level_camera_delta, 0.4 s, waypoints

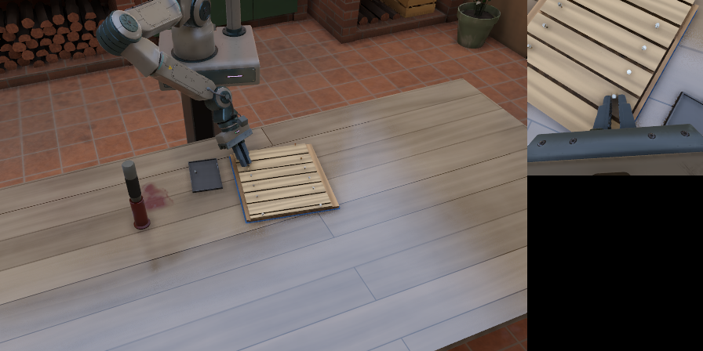R -63 1064 1265, 36 87 -33, -68 0 -73, 10. Base. Camera 1097, 0 66 75, 100 0 0

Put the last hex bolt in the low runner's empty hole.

R479482493516507516500 B500500500
